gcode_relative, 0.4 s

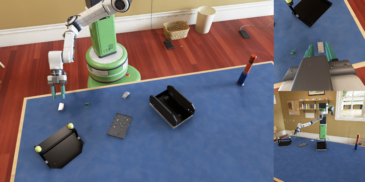R 564 -548 842, 63 -30 -71, -42 -91 1, 41. Base. Camera 1489 -558 1819, -57 33 -75, 49 87 0

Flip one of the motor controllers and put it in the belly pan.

G91 G1 X10.4 Y-5.3 Z-32.4 A-2.0 B-6.0 C-0.8 S40.9
